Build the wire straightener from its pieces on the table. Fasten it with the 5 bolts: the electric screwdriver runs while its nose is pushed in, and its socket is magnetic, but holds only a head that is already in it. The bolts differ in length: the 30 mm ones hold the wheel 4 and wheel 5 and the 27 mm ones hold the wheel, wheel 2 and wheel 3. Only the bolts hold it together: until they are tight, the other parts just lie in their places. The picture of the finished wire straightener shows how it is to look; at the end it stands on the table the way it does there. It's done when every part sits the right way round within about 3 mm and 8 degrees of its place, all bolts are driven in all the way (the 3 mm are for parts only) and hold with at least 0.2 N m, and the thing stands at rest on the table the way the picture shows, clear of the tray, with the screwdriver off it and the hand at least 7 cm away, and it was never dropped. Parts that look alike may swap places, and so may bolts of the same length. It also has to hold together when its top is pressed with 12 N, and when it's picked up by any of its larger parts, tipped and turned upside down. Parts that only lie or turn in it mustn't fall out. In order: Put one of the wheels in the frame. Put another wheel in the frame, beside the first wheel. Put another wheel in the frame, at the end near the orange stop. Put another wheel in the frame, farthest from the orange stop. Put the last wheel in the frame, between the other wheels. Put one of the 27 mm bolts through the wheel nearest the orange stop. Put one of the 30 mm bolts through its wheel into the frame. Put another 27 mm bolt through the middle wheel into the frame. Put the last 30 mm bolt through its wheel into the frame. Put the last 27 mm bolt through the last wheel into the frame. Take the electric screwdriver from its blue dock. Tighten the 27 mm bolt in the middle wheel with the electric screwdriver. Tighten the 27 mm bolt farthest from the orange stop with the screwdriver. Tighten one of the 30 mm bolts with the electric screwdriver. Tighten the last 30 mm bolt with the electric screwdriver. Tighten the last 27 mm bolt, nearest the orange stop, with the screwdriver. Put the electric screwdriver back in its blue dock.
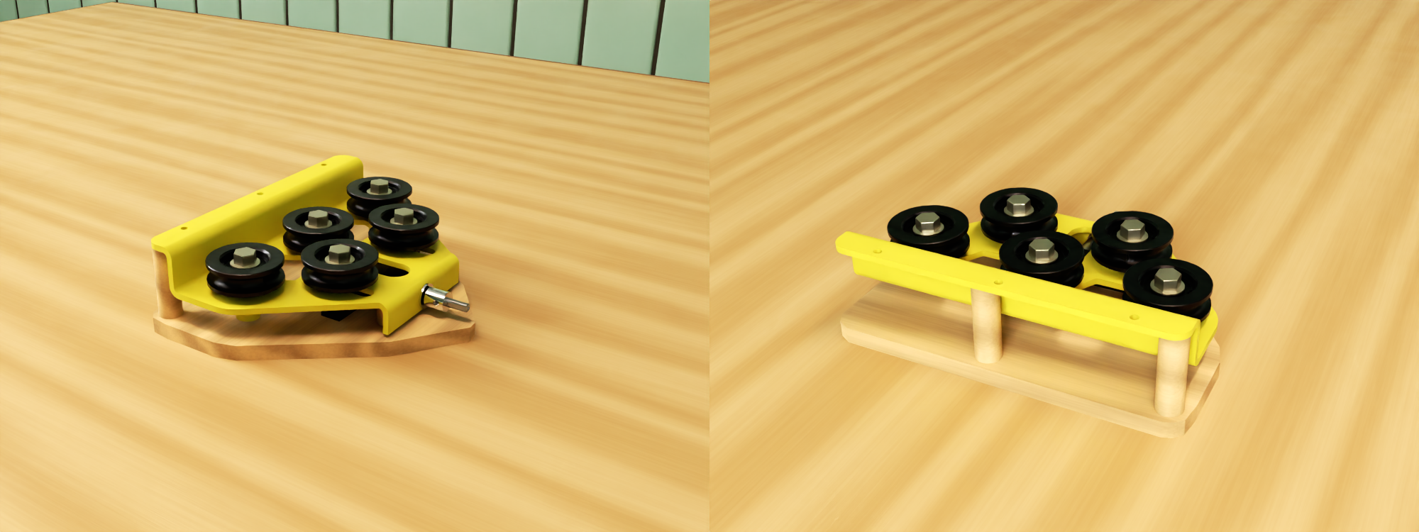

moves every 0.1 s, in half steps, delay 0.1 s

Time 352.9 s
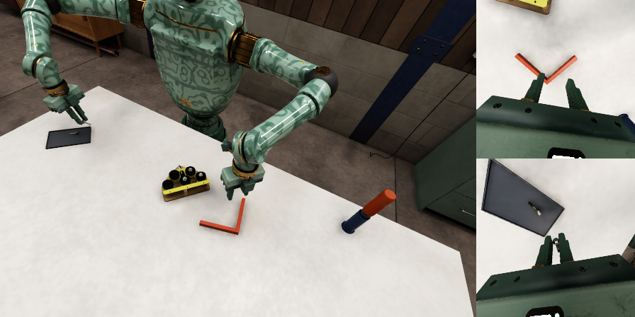C549 R370660416523597498532494595013e338580483 L519648342500600502592499539043e568575392

R542482479483468488500
R543484479483468490500
R541484481480468491500
R539482480479470493500
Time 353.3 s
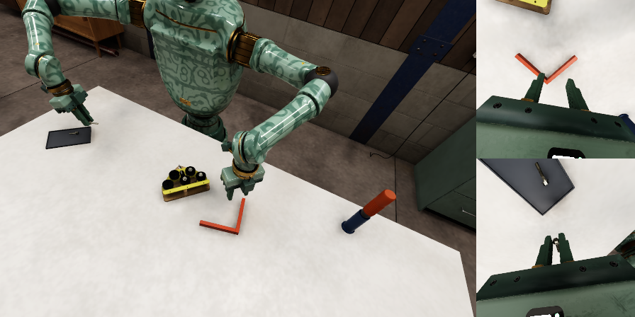C549 R379657411532594493508505600013e339581481 L519648342500600502592499539043e568575392

R538484482479470493500
R541486481477468492500
R541486481477470492500
R541486481477470492500e504502489
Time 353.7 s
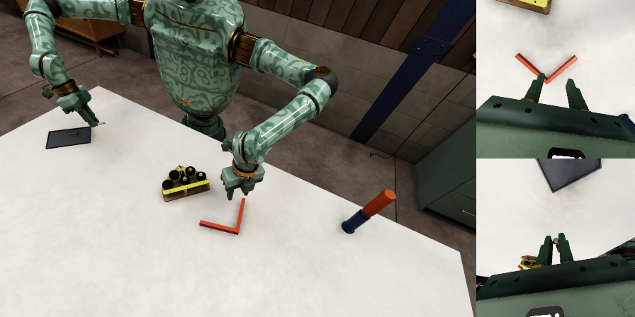C549 R388653406539591486485521597013e339583479 L519648342500600502592499539043e568575392

R540486483477470494500
R540486483477470494500
R540488483477472494500
R539490480474472495500
